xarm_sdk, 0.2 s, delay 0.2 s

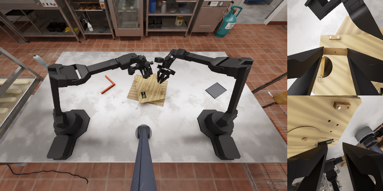R 331 -111 876, -61 43 -67, -78 -48 40, 22. L 403 -53 898, 29 -50 -81, -96 -20 -22, 33. Head 0 60. Camera -93 0 1412, 50 0 -87, 0 -100 0
right.set_servo_cartesian([330.8, -111.1, 876.4, 148.9, 38.8, -79.1])
right.set_gripper_position(288)
left.set_servo_cartesian([402.6, -52.8, 898.0, -164.9, -32.5, -86.5])
left.set_gripper_position(431)
head.move(0.0, 59.9)

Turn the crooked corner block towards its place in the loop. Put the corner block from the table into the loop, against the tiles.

right.set_servo_cartesian([347.4, -107.3, 884.0, 138.9, 36.2, -98.1])
right.set_gripper_position(285)
left.set_servo_cartesian([403.0, -54.3, 899.1, -164.6, -33.0, -86.7])
left.set_gripper_position(302)
